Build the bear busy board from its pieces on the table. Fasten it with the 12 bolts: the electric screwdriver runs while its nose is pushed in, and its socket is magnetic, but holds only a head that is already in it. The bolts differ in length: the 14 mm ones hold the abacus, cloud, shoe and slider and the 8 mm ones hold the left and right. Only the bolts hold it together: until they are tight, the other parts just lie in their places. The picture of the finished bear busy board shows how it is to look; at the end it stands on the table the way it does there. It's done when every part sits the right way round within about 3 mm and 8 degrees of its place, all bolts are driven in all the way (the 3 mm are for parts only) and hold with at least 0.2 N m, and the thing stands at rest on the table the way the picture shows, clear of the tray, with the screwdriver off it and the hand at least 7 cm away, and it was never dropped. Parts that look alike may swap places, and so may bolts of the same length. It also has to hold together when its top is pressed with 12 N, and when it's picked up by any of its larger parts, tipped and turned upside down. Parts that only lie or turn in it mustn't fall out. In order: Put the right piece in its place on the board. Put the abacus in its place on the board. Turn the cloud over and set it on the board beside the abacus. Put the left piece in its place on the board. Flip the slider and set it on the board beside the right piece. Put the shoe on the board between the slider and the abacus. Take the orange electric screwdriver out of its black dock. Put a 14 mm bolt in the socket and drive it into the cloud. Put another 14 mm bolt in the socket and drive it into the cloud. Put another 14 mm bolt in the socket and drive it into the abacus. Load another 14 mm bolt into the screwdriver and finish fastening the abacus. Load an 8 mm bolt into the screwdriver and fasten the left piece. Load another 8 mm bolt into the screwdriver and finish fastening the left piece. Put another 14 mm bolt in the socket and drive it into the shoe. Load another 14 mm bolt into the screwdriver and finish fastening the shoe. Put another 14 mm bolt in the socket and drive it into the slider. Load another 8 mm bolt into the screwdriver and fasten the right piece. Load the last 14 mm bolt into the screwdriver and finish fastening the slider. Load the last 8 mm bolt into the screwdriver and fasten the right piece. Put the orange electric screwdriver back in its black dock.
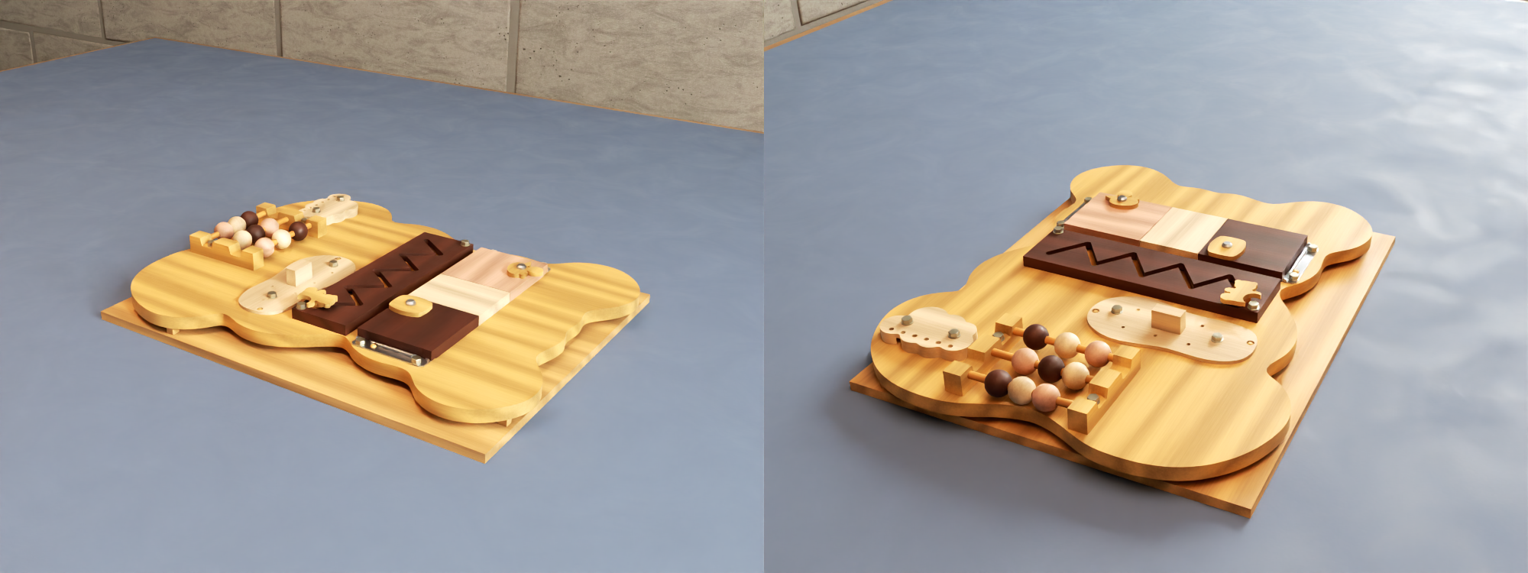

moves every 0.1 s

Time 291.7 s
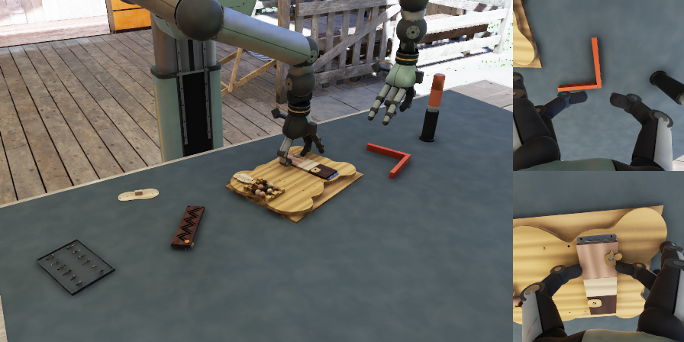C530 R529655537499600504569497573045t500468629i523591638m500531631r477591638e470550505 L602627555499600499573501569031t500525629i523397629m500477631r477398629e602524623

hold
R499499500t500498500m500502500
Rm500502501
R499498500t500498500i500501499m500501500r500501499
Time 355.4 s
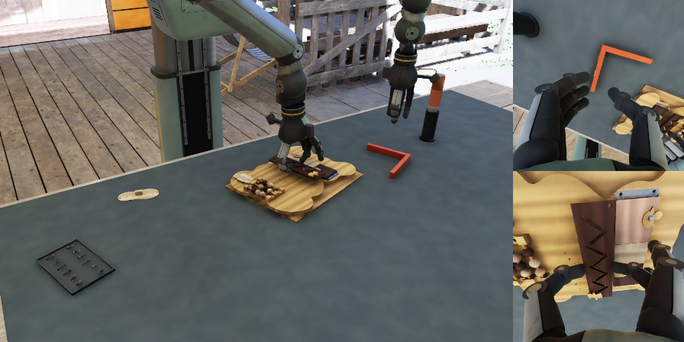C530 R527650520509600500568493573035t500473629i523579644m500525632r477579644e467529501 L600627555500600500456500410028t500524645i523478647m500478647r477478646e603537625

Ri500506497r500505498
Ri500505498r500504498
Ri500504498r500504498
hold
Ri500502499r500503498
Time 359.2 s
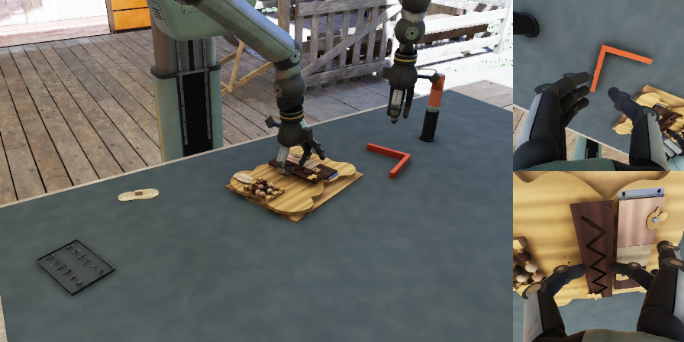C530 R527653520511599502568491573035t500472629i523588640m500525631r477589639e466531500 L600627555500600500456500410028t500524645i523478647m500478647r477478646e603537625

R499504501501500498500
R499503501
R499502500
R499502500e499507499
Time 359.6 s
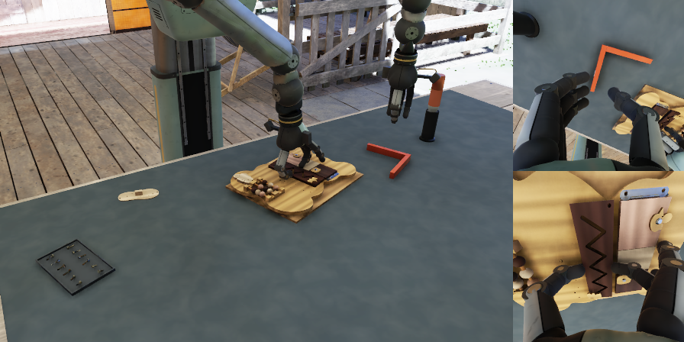C530 R527654520513599503568489573035t500472629i523588640m500525631r477589639e465532500 L600627555500600500456500410028t500524645i523478647m500478647r477478646e603537625

R498501500
hold
hold
hold
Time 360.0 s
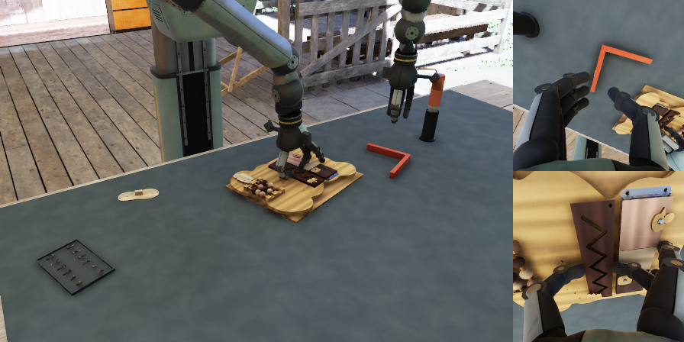C530 R527655520513599502568489573035t500472628i523588640m500525631r477589639e464533499 L600627555500600500456500410028t500524645i523478647m500478647r477478646e603538625

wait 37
Rt500501500m500497499
Rt500499500m500499500
Rm500501500
hold
Rt500498500m500502500
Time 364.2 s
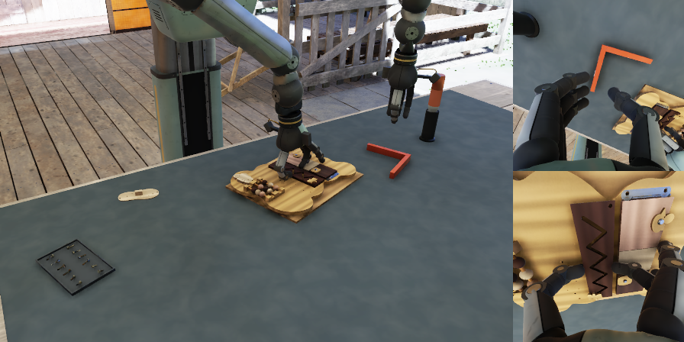C530 R527655520513599503568489573036t500472629i523588640m500526631r477589639e464533499 L600627555500600500456500410028t500524645i523478647m500478647r477478646e603538625

Rt500499500
R499498500
R499497500i500505497m500501500r500505497
R500494501i500508495r500508495
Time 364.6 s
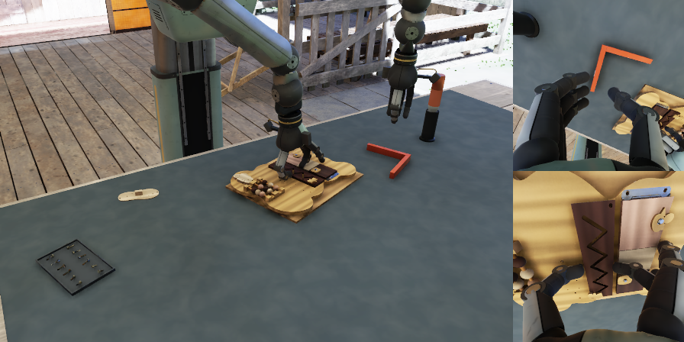C530 R527654520513599503568489573038t500471628i523589639m500527631r477590639e464533499 L600627555500600500456500410028t500524645i523478647m500478647r477478646e603538625

R500491501i500510493r500510493
R500487500i500509493r500508494
R499482500r500505495
R499478501i500504496r500504497
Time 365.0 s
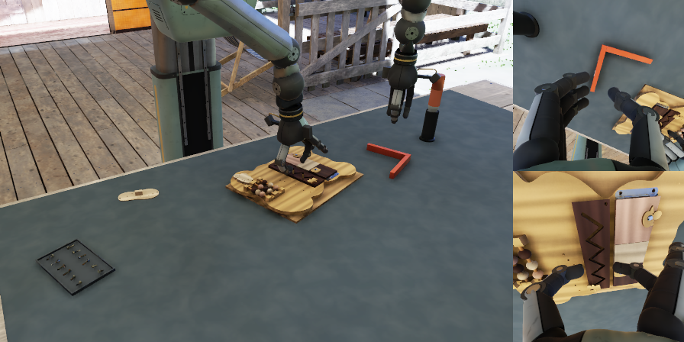C530 R527649520513599502568489573039t500470628i523600632m500527631r477601631e463529499 L600627555500600500456500410028t500524645i523478647m500478647r477478646e603538625

R499474501i500503498r500502498
R498475501r500504497
R498480500r500502498e498485501
R498487500
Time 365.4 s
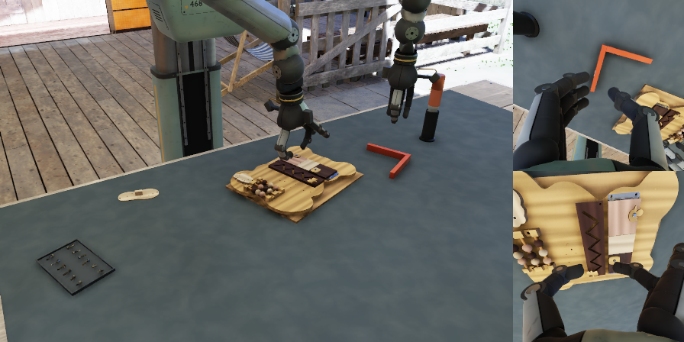C530 R527639520513599503568489573039t500470628i523603629m500527631r477603629e461522498 L600627555500600500456500410028t500524645i523478647m500478647r477478646e603538625

R499493500
Rr500502498
hold
hold
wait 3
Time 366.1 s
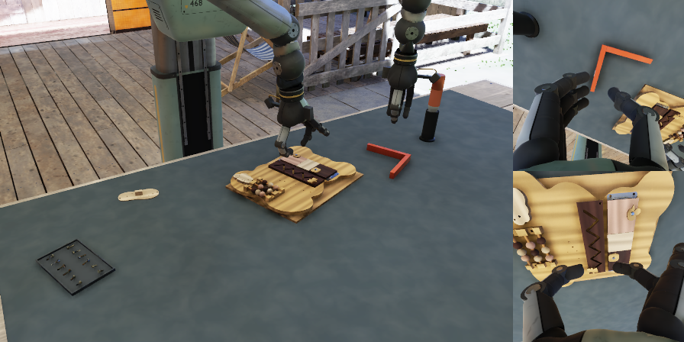C530 R527638520513599503568489573039t500470628i523602629m500527631r477601631e461521498 L600627555500600500456500410028t500524645i523478647m500478647r477478646e603538625

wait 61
Rt500499502m500501501
Rt500492509m500509508
Rt500476517m500525515
Rt500464516m500538515
Rt500466509m500533508
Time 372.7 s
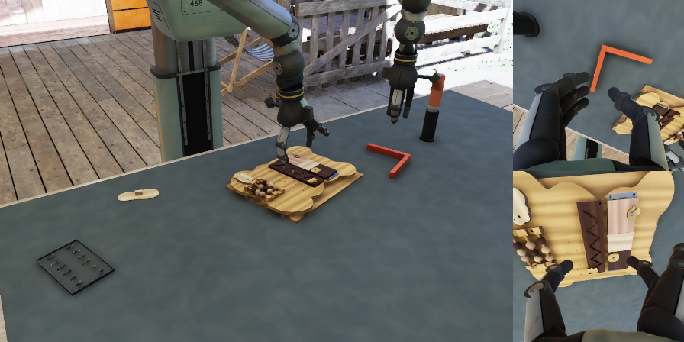C530 R527638520513599503568489573095t500445646i523602629m500558647r477601631e461521498 L600627555500600500456500410028t500524645i523478647m500478647r477478646e603538625

Rt500478502m500519502
Rt500485498m500511499
hold
hold
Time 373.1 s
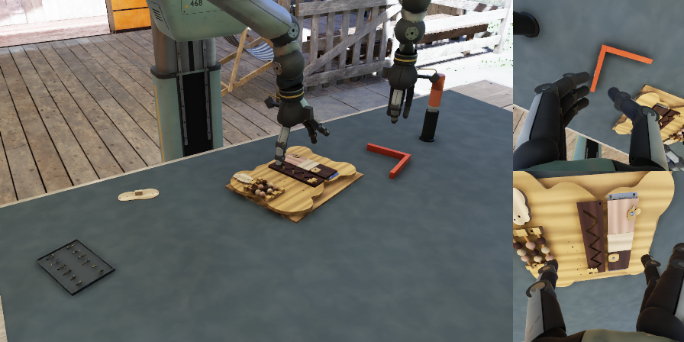C530 R527638520513599503568489573126t500425645i523602629m500574647r477601631e461521498 L600627555500600500456500410028t500524645i523478647m500478647r477478646e603538625

hold
hold
hold
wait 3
R493499499500498500500t500504500m500496500r500502498
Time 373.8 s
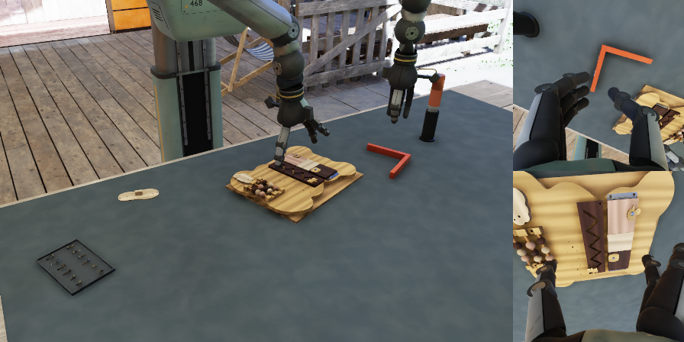C530 R527638520513599503567489573126t500424645i523602629m500574647r477601631e461521498 L600627555500600500456500410028t500524645i523478647m500478647r477478646e603538625

R482499497500495500500t500507500m500493500
R469499495499492501500t500510500m500490500
R457498493498489501500t500511500m500490500r500502498
R450498491498487501500t500510500m500490500
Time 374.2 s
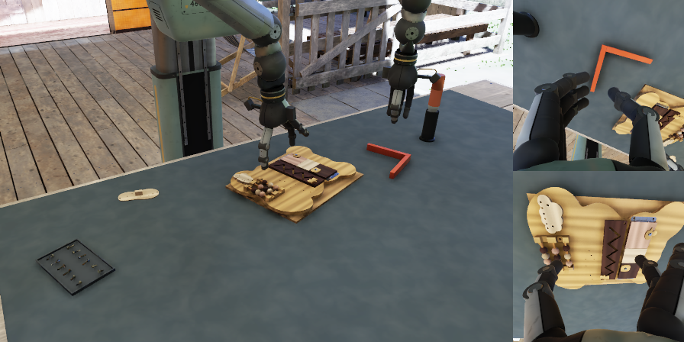C530 R513637517511599502557492582109t500435645i523602629m500562647r477601631e453518494 L600627555500600500456500410028t500524645i523478647m500478647r477478646e603538625

R447498492498486502500t500508500m500489500e462496484
R447497493498485502500t500506500m500489500e455507481
R449498493499485502500t500506500m500489500e452512482
R450498492499486502500t500506500m500489500e453510486
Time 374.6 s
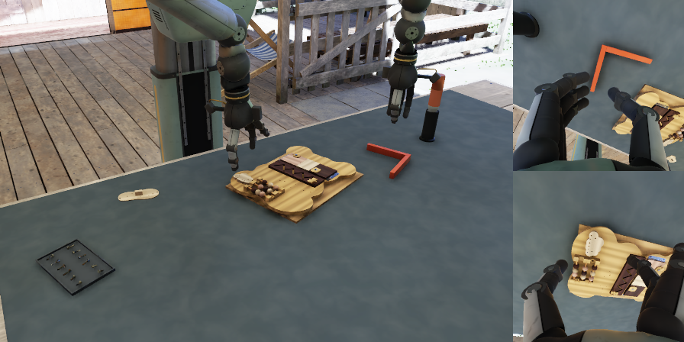C530 R490637514508600502537495593089t500443646i523602629m500550647r477600631e433519487 L600627555500600500456500410028t500524645i523478647m500478647r477478646e603538625

R450499491498486502500t500507500m500489500e453510490
R450499491498486502500t500508500m500489500e450511492
R449499490499486502500t500509500m500489500e445515495
R450499489499486502500t500509499m500488499
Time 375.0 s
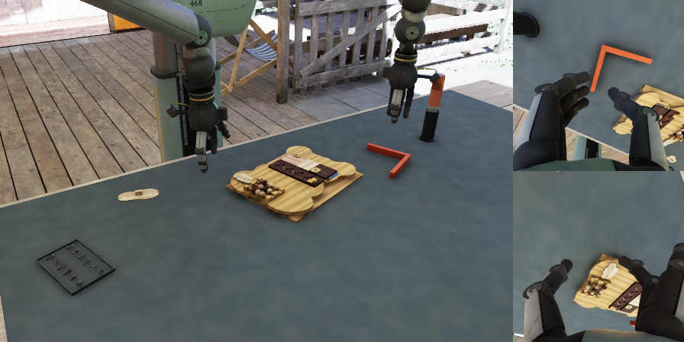C530 R468636510506600502517497599068t500451646i523602629m500537647r477600631e410524484 L600627555500600500456500410028t500524645i523478647m500478647r477478646e603538625

R450500489499486502500t500509499m500488499e445512505
R451499490499486502500t500509500m500488500
R451498491499486502500t500509500m500488500e443515513
R450497491498486502500t500510500m500489500
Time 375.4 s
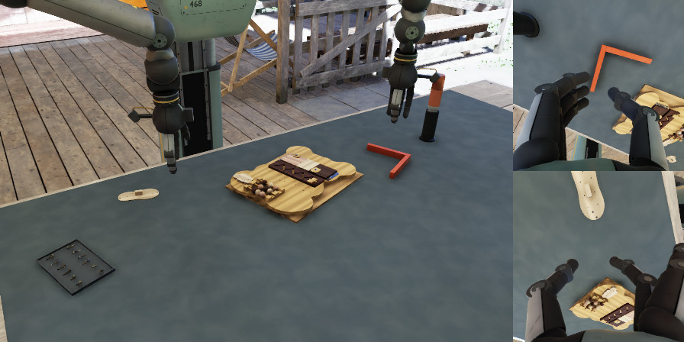C530 R447636505503600501495499600045t500460645i523602629m500523647r477600631e385529488 L600627555500600500456500410028t500524645i523478647m500478647r477478646e603538625

R448500491499486502500t500511500m500495500
R454503492499487502500t500512500m500495500
R463509493499490502500t500512500
R477516494500493501500t500512500m500497500e481513512
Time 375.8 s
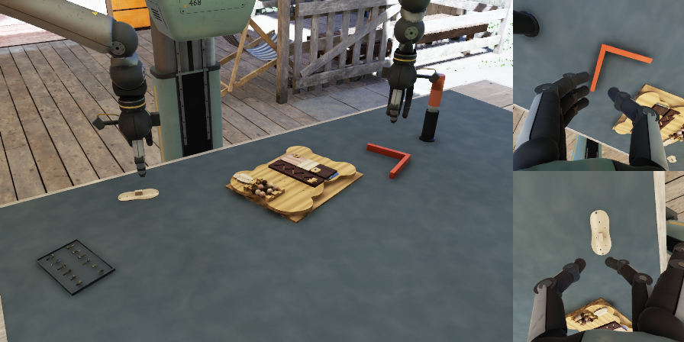C530 R428639502501600500478500598027t500473645i523602629m500517647r477600631e364533498 L600627555500600500456500410028t500524645i523478647m500478647r477478646e603538625

R489520498500497501500t500504500
R497517501t500503499i500497503m500493498r500500499
R500508501t500502499i500494505r500498502
Ri500494505r500497502
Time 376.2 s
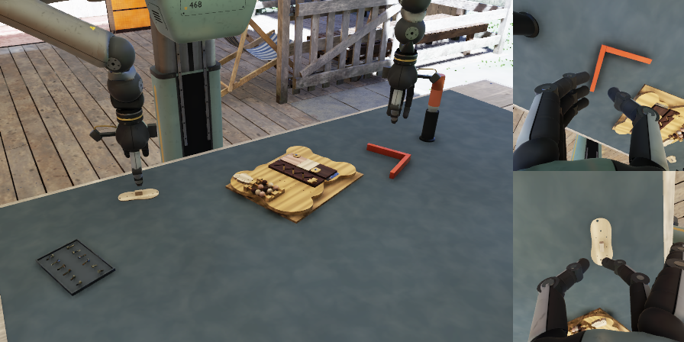C530 R427645502500600500477500597016t500477645i523599632m500512645r477598634e363537499 L600627554500600500456500410028t500524645i523478647m500478647r477478646e603538625

R500499501t500502499r500498502
Ri500495504r500498501
Ri500495504r500496503
Rt500501500
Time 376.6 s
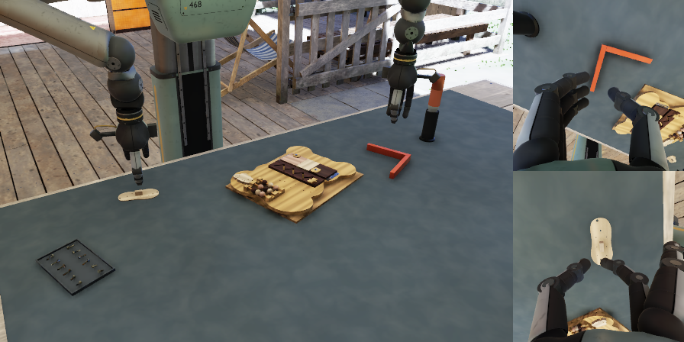C530 R427645502500600500477500597014t500479644i523594637m500510645r477594636e363537499 L600627555500600500456500410028t500524645i523478647m500478647r477478646e603538625

Ri500498501r500496503
Ri500501499
Ri500501499
Ri500498501
hold
Ri500497502
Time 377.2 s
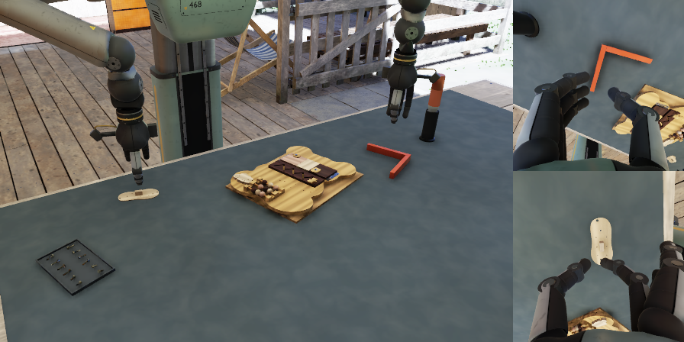C530 R427645502500600500477500597013t500479644i523590639m500510645r477591638e363537499 L600627555500600500456500410028t500524645i523478647m500478647r477478646e603538625

Ri500498501
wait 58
R499500501t500501500m500498500
R496506502t500505499i500497502m500494498r500498501e497508502
R493513504t500505498i500494504m500493497r500496502 Le500499497
R494515504499501500500t500505499i500493504m500495498r500495503e498512502
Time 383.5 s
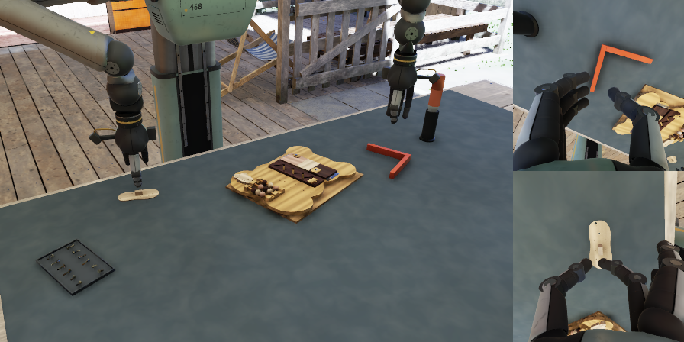C530 R426648503500600500477500597006t500482643i523587641m500506643r477589639e362539500 L600627555500600500456500410028t500524645i523478647m500478647r477478646e603539625

R497514503t500500501i500513491m500510503r500512491 Le500496496
R498514502t500499502i500517488e502510499
R500511500 Le500497497
R499511501i500508493r500506495e503508499
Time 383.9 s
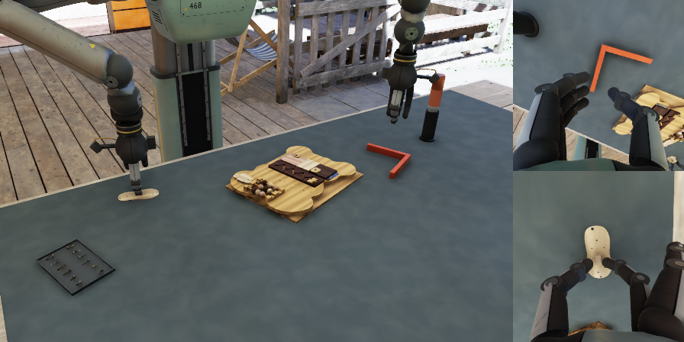C530 R425654503499600499478500597014t500482644i523599632m500514646r477599632e363542499 L600628555500600500456500410028t500524645i523478647m500478647r477478646e603539625

R501506500r500503497
Ri500502498
R500500500
Rt500501500
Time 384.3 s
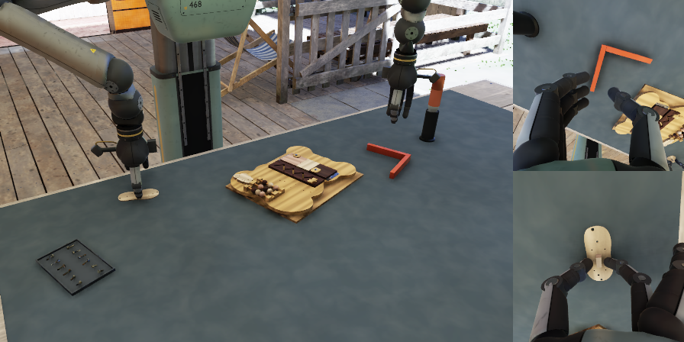C530 R425656503500600499478501597016t500482645i523602629m500516646r477602629e363543499 L600627555500600500456500410028t500524645i523478647m500478647r477478646e603539625

Rt500504500m500496500
R499499501
Rt500504500
Rt500504500m500496500
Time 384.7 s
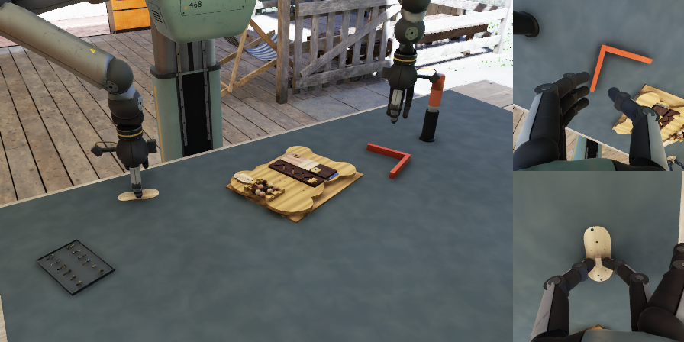C530 R425656503500600499478501597009t500486645i523602629m500512646r477602629e363543499 L600627555500600500456500410028t500524645i523478647m500478647r477478646e603539625

Rt500504500m500496500
Rt500504500m500496500
Rt500501500m500499500
Rt500503498i500498502m500494497r500498502
Rt500506497i500496504m500489495r500496504
